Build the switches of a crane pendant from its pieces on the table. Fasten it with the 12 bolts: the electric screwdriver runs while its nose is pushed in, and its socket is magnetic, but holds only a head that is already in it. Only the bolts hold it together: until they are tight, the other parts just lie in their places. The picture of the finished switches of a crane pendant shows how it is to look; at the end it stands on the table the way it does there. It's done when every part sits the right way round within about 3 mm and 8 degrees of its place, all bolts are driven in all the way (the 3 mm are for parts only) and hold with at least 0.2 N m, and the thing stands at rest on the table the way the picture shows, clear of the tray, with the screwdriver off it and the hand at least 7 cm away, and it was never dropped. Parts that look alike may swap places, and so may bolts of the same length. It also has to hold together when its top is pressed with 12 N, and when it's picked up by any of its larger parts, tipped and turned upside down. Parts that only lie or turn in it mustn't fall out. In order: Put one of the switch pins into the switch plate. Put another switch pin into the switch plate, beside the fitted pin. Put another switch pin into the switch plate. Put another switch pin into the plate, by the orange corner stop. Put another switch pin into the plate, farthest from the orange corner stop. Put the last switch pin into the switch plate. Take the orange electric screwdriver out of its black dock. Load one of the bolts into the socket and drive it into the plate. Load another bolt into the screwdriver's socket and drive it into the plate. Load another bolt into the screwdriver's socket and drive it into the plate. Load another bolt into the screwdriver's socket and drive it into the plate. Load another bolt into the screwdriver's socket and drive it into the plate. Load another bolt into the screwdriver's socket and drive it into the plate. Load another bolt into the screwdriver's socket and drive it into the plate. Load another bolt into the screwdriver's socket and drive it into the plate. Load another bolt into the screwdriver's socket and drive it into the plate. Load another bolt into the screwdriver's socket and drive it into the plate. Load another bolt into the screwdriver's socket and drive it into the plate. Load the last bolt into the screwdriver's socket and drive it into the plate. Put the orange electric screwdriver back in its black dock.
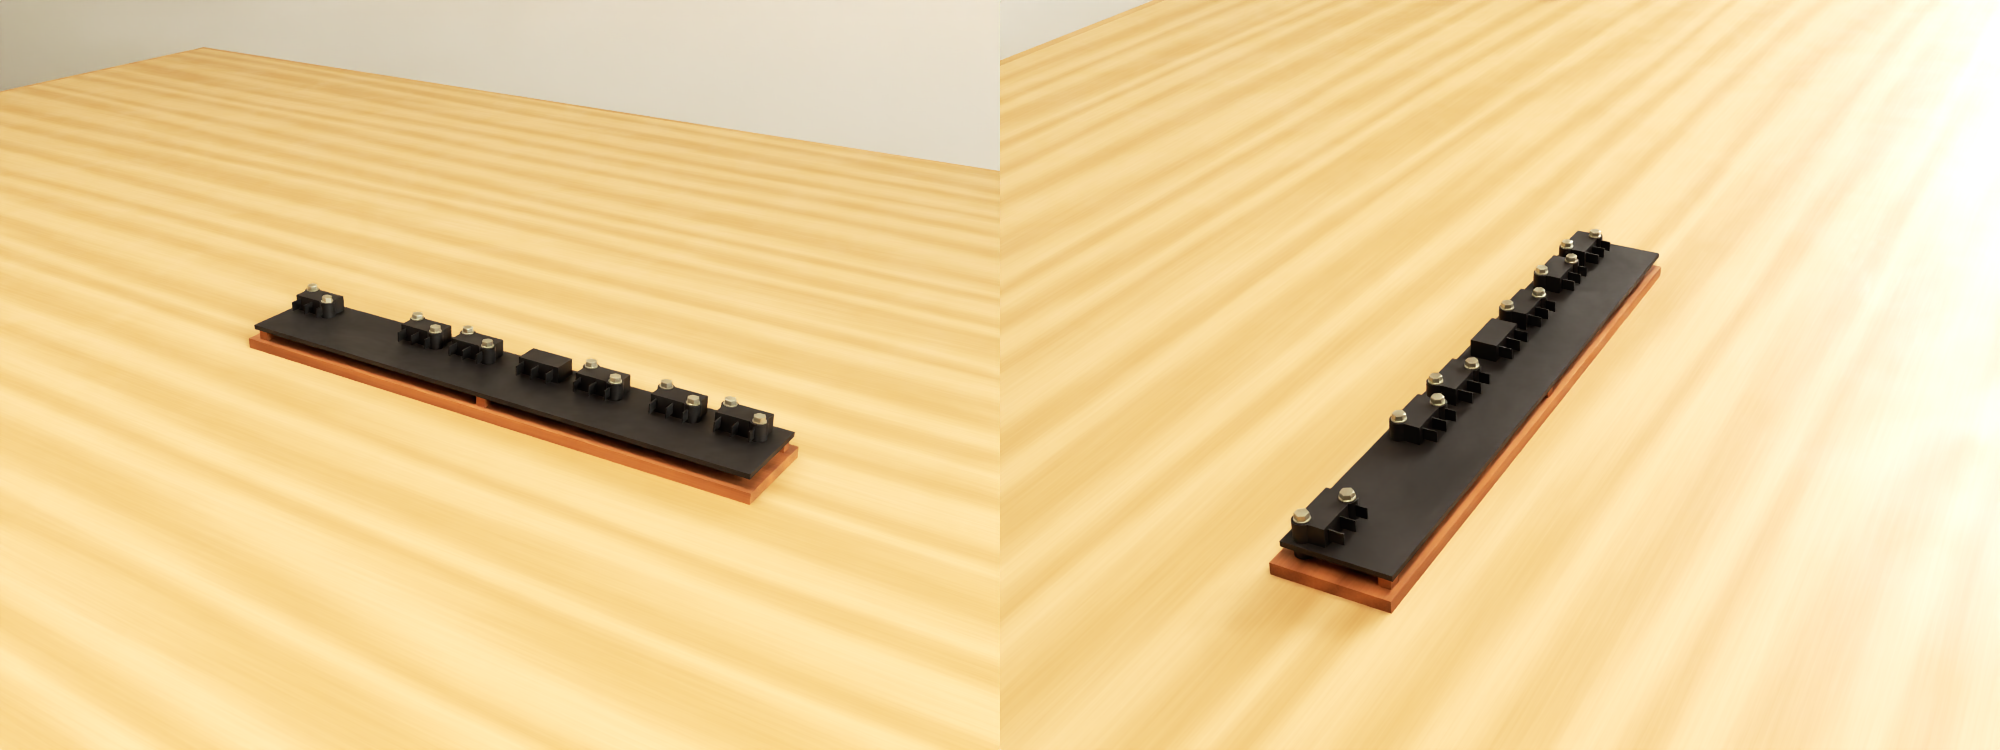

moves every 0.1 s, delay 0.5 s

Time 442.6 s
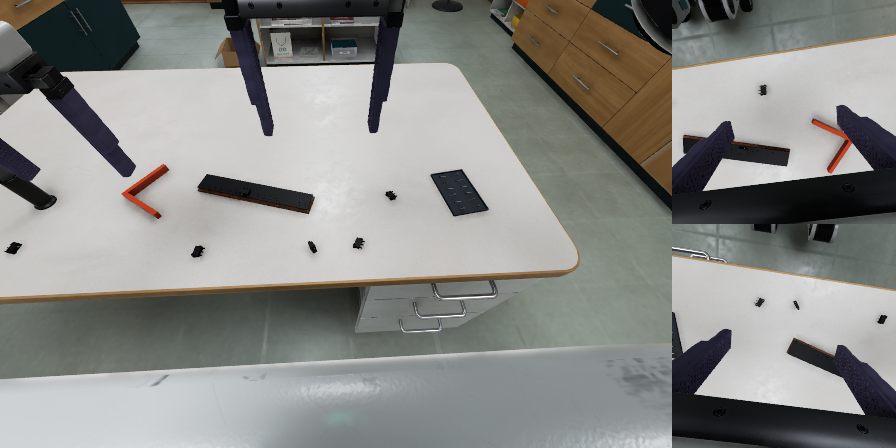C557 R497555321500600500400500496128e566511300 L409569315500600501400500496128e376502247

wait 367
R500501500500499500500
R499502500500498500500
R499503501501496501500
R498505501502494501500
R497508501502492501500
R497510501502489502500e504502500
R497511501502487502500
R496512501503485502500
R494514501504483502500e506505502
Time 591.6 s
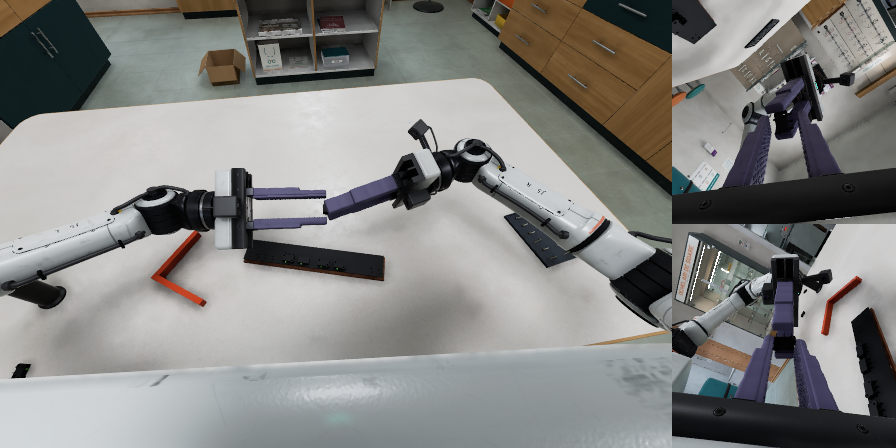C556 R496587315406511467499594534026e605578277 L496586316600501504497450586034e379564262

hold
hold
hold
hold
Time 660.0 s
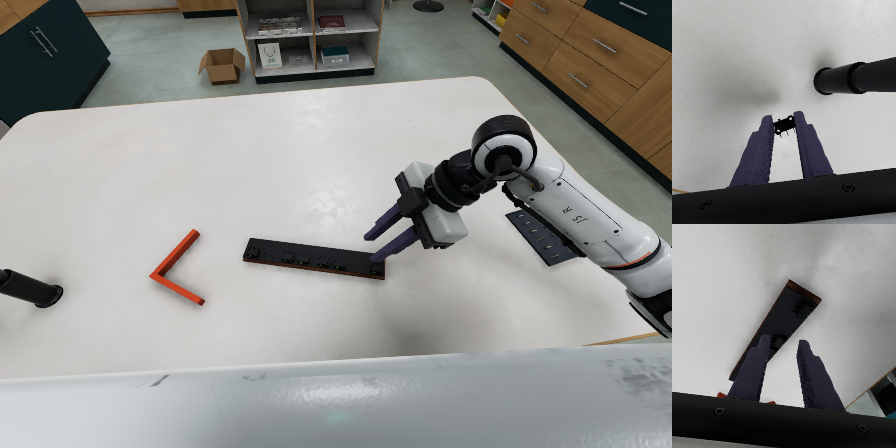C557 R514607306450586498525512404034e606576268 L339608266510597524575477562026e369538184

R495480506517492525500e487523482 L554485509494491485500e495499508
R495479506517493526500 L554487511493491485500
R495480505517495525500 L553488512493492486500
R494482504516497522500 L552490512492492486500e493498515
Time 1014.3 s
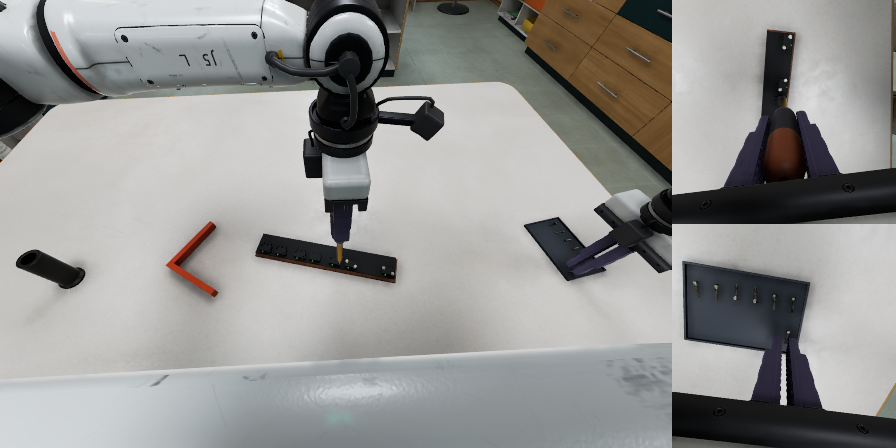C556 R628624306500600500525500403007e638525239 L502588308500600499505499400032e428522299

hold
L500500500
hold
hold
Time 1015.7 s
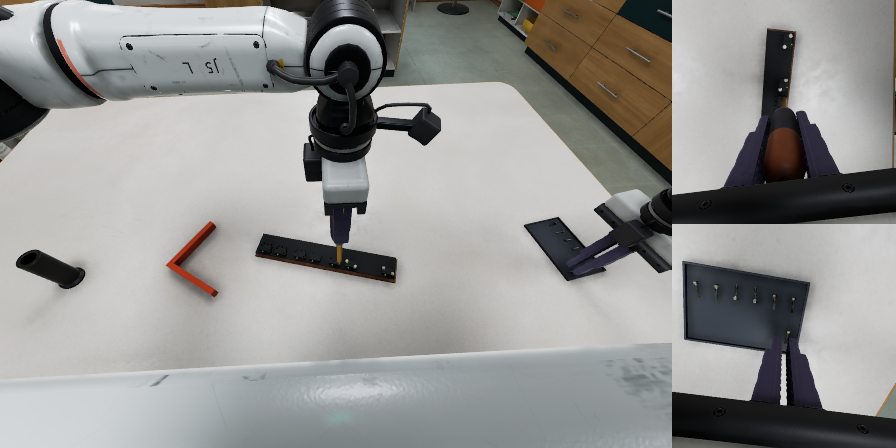C556 R628624306500600500525500403007e638525239 L502590308500600499505499400032e428523300

L500500500
hold
hold
hold
hold
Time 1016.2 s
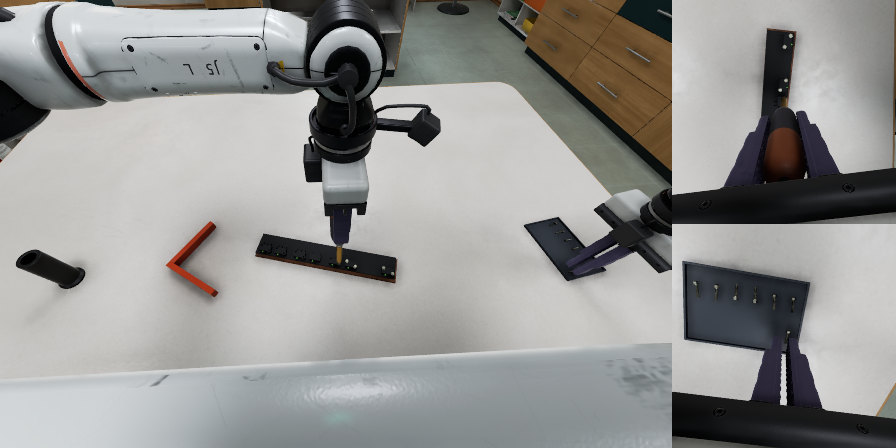C556 R628624306500600500525500403007e638525239 L502590308500600499505499400032e428523300

hold
L499500500
L499502500
L500502500
L500501500
L500501500
hold
L500500500
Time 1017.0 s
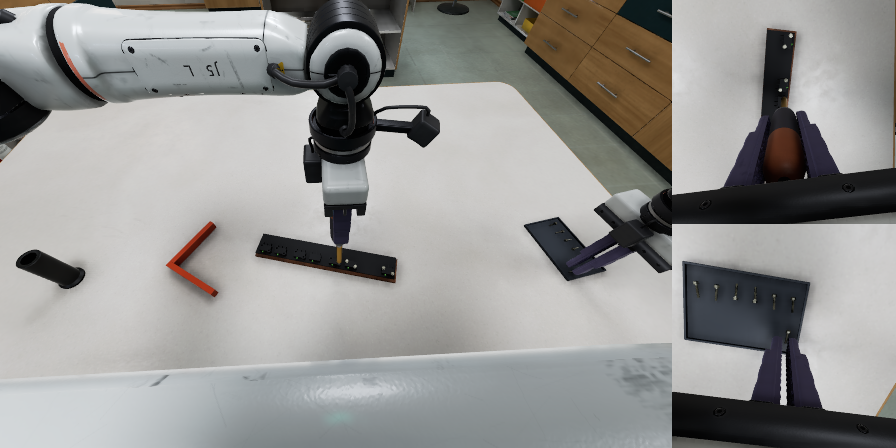C556 R628624306500600500525500403007e638525239 L502591308500600499505499400032e427523300

hold
L500500500
hold
hold
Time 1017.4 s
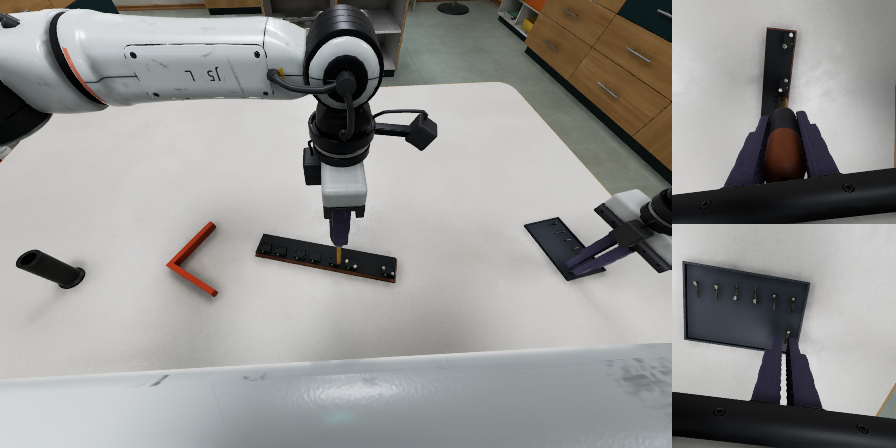C556 R628624306500600500525500403007e638525239 L502592308500600499505499400032e427524300

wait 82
R500502500500502500500
R500505500500504500500
R500507500500505500500
R501507500500504500500
R500506500
R500504500
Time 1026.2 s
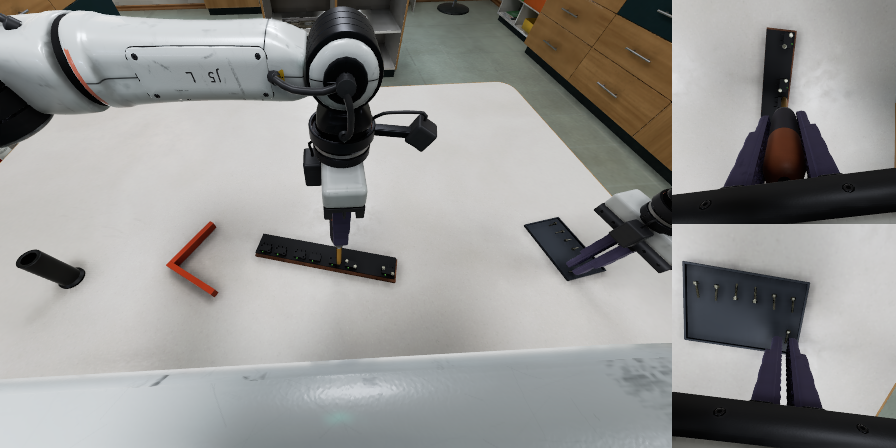C556 R628624306500600500525500403007e638525239 L502592308500600499505499400032e427524300

R500504499
R500504499
hold
hold
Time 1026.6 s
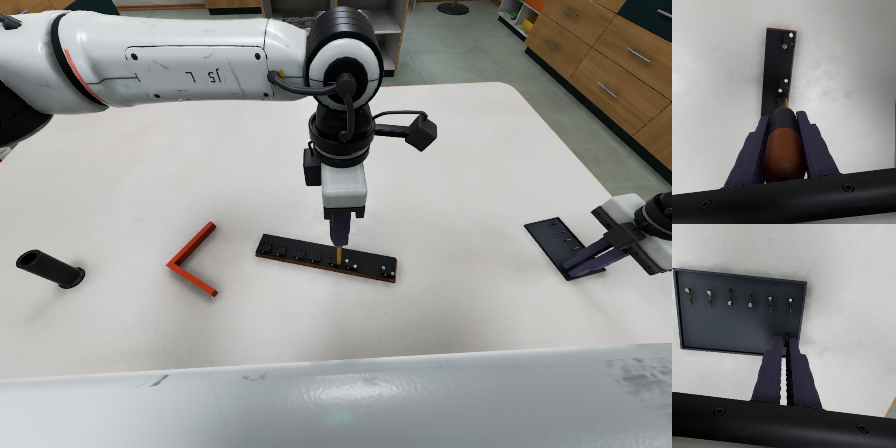C556 R628627306500600500519500402007e638528239 L502592308500600499505499400032e427524300

R500501499
hold
hold
hold
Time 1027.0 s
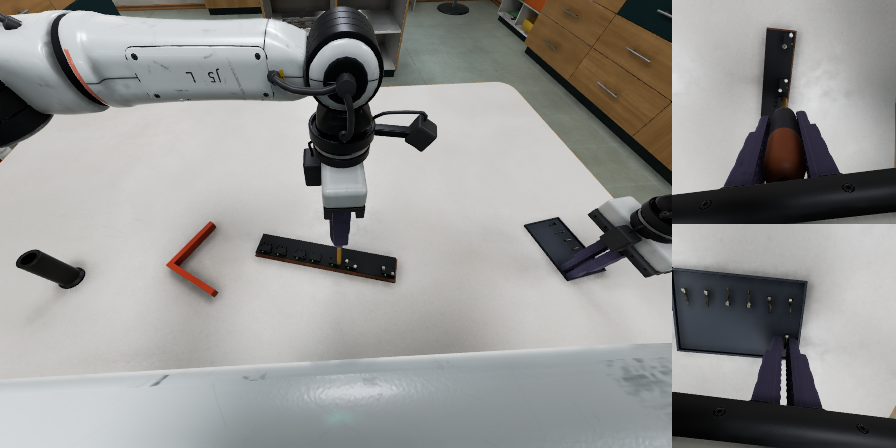C556 R628629306500600500519500402007e638529239 L502592308500600499505499400032e427524300

R500501500500500500493
hold
hold
hold
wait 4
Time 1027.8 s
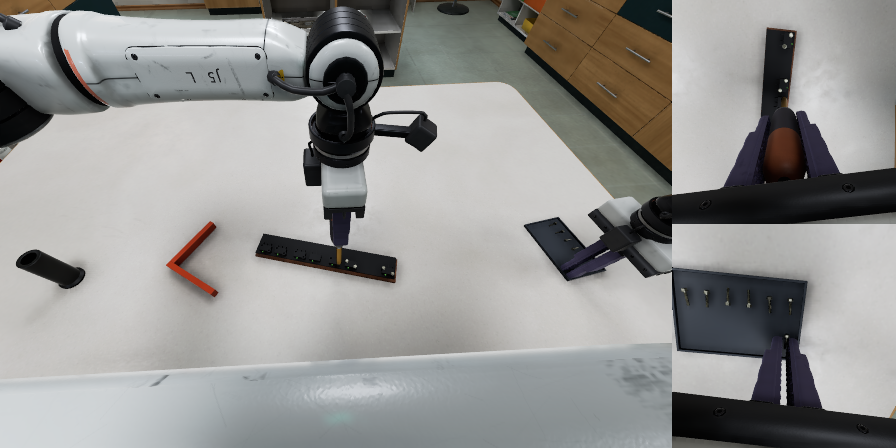C556 R628629306500600500519500402007e638529239 L502592308500600499505499400032e427524300

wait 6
R500500500
R500497500
R499491500
R499485501
R492486501500494502500
R481491502500484505500
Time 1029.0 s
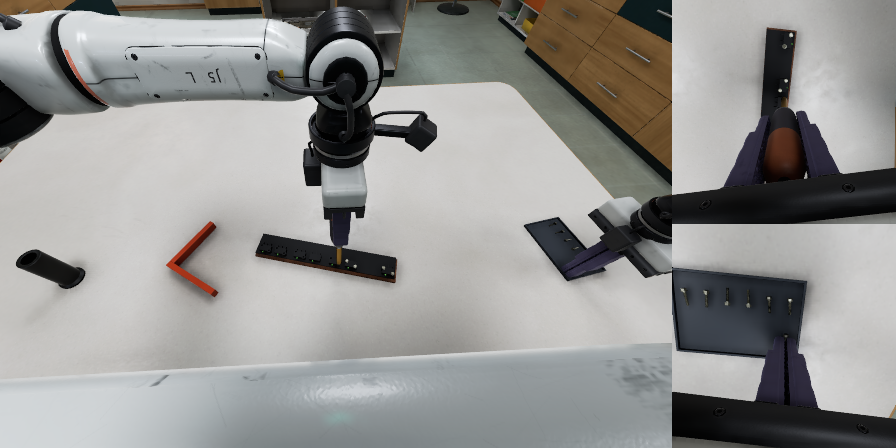C556 R628629306500600500519500402002e638529239 L502592308500600499505499400032e427524300

R468495502502473508500
R456496502504464510500
R449495503505459511500
R446495504507457512500
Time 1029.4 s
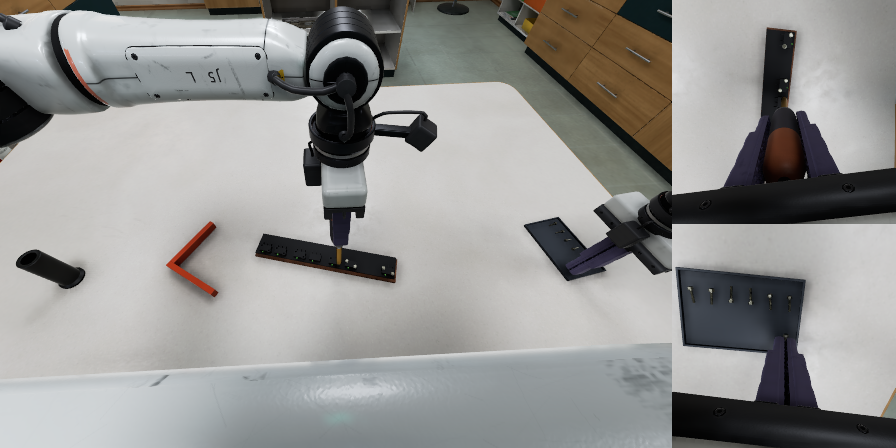C556 R628625305500600500519500402002e638525239 L502592308500600499505499400032e427524300

R446496504509456512500
R445495504512457512500
R446495504514457512500
R447495504515458511500
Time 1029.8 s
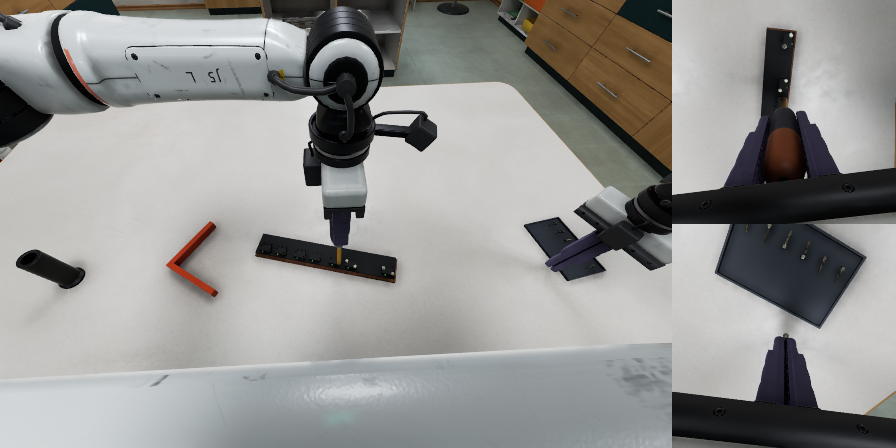C556 R614622306490599501554506416002e638526238 L502592308500600499505499400032e427524300

R447496504517459511500
R447496503519460512500
R447496503521461512500
R446495503523461511500
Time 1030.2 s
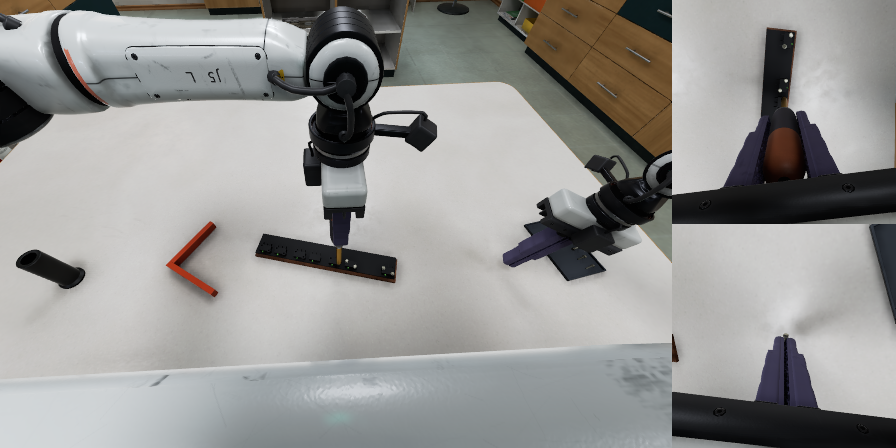C556 R587620308470595501593530477002e638538240 L502592308500600499505499400032e427524300

R446495504525462511500
R447495504526464512500
R450496503527467511500
R454498503526471510500
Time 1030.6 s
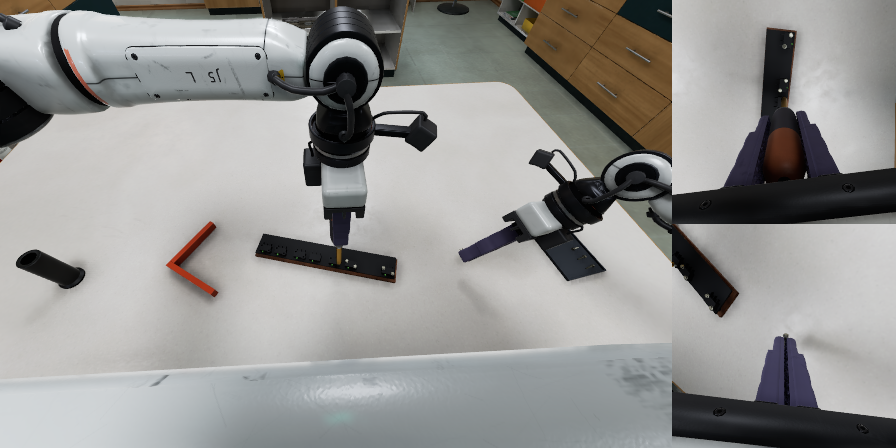C556 R567618309455589502583541536002e635554243 L502592308500600499505499400032e427524300

R462502502520478507500
R472509502512487504500
R481514502506494502500
R487516501502498501500
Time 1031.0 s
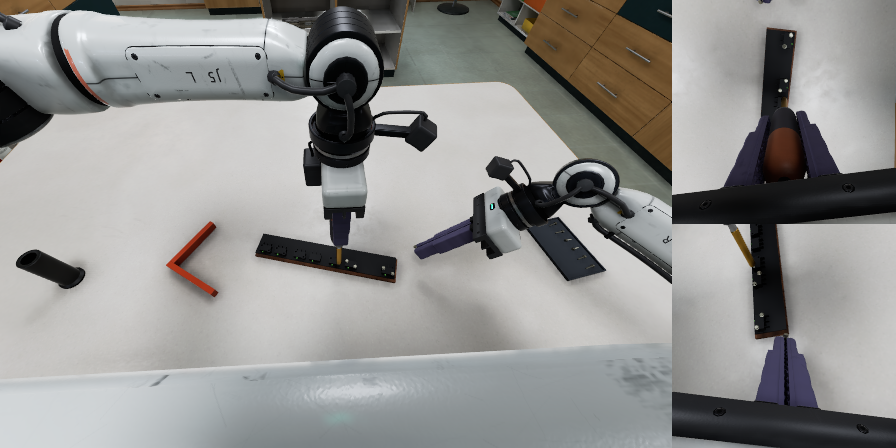C556 R540616311437578502534524591002e628568248 L502592308500600499505499400032e427524300

R491515500
R494512500
R497509499
R498507499
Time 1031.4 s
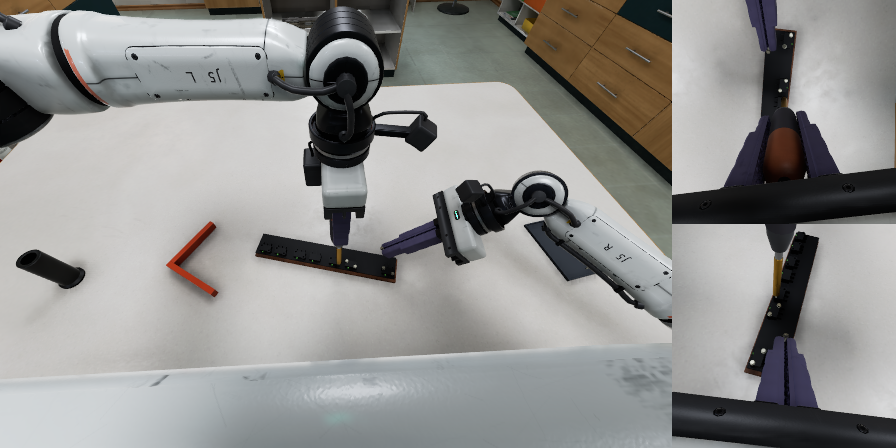C556 R526617312430572502506502600002e620577252 L502592308500600499505499400032e427524300

R499508499
R499508499
R499509499500500499500
hold
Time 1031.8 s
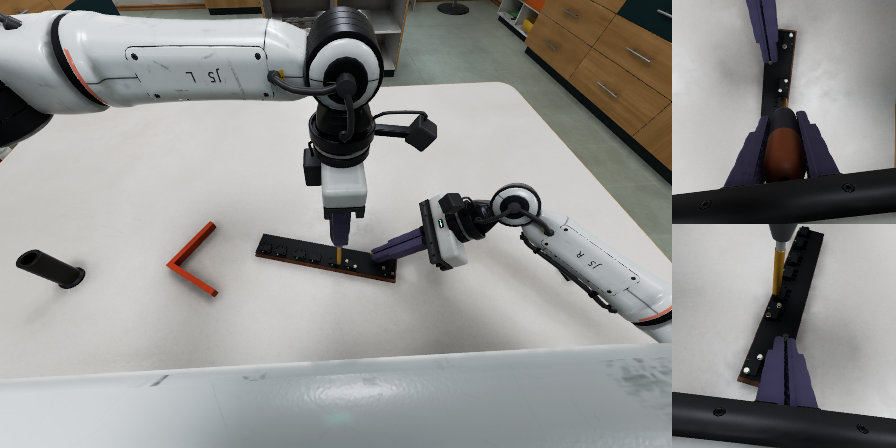C556 R521624312429571502504500600002e617581253 L502592308500600499505499400032e427524300

hold
hold
hold
L500501501
L500502501
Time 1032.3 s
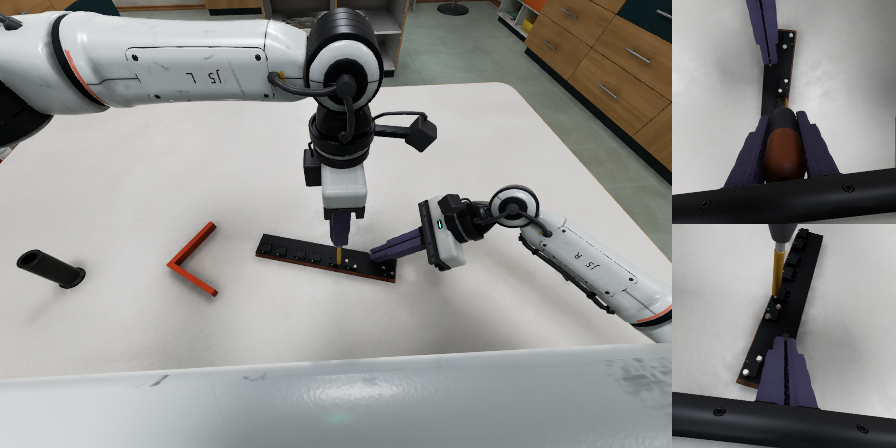C556 R521624313429570503504499600002e616582253 L502592308500600500505500400032e427524300

L500504500
L500505500
L500504501500500500500
hold
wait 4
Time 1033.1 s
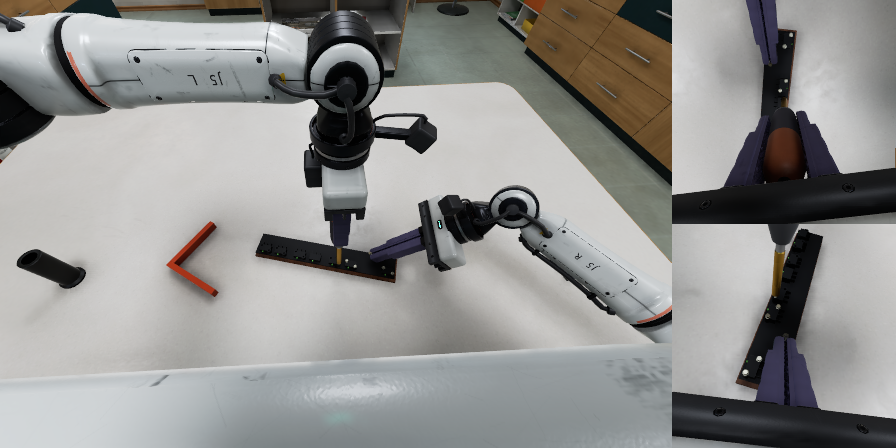C556 R521624313428570503504499600002e616582253 L502593308500600500505500400032e427524300

L500505501
hold
hold
L499504501
